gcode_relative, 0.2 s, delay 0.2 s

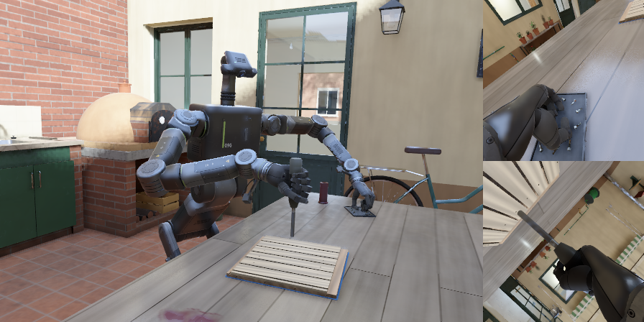R 660 -207 981, 93 -36 -9, 33 92 -21, 0, tips 36 63 103, 20 35 71, 5 34 71, -9 30 68, -21 28 67. L 398 463 766, 3 -25 -97, -99 14 -7, 6, tips 17 -32 107, 18 -62 108, 7 -43 75, -10 -41 66, -21 -39 59. Base. Camera 1284 -922 1198, -77 62 -14, 62 78 3

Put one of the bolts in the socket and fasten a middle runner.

T1 M100 (thumb) -1.3 1.2 -0.9
T2 G91 G1 X1.1 Y9.3 Z13.3 A0.0 B0.0 C0.0 S6.6
